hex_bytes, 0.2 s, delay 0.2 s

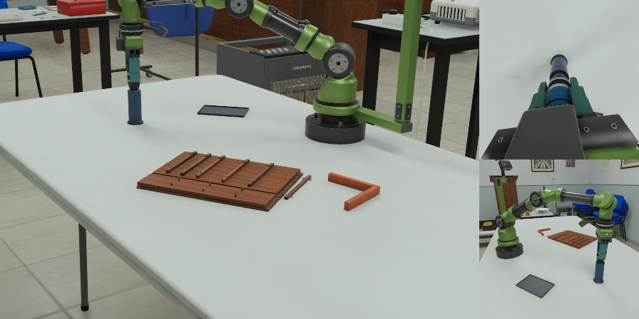R -300 458 2009, 0 100 -1, -27 1 96, 37. Camera 598, 1 33 94, 100 -2 0

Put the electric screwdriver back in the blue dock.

80080080080080080066F
